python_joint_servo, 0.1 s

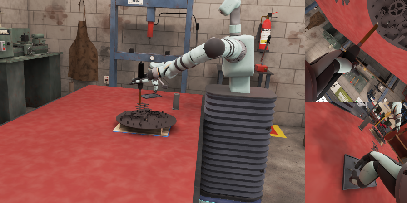R joints 56 40 -41 46 129 -101 -69, 546 -263 18, 0 0 -100, -23 97 0, 2, tips 14 28 90, 15 51 92, 5 36 62. L joints 60 91 -76 118 5 -49 26, 561 402 217, 76 62 -19, -56 78 27, 0, tips 14 -58 96, 18 -62 105, 4 -31 100. Torso joints 241. Base. Camera 215 1853 501, 16 -96 -25, -98 -17 5
right.servo_j([0.977, 0.695, -0.721, 0.799, 2.254, -1.754, -1.204])
right.gripper.move(0.002)
right.move_thumb(0.014, 0.028, 0.090)
right.move_index(0.015, 0.051, 0.092)
right.move_middle(0.005, 0.036, 0.062)
left.servo_j([1.039, 1.585, -1.325, 2.061, 0.080, -0.855, 0.457])
left.gripper.move(0.000)
left.move_thumb(0.014, -0.058, 0.096)
left.move_index(0.018, -0.062, 0.105)
left.move_middle(0.004, -0.031, 0.100)
torso.move(0.241)
base.move(0.000, 0.000, 0.000)

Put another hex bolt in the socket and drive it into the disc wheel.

right.servo_j([0.976, 0.695, -0.721, 0.800, 2.252, -1.753, -1.205])
right.gripper.move(0.003)
right.move_thumb(0.014, 0.029, 0.090)
right.move_index(0.015, 0.050, 0.091)
right.move_middle(0.006, 0.036, 0.062)
left.servo_j([0.991, 1.603, -1.317, 2.021, 0.003, -0.813, 0.496])
left.move_thumb(0.018, -0.080, 0.076)
left.move_index(0.017, -0.054, 0.104)
left.move_middle(0.005, -0.026, 0.097)
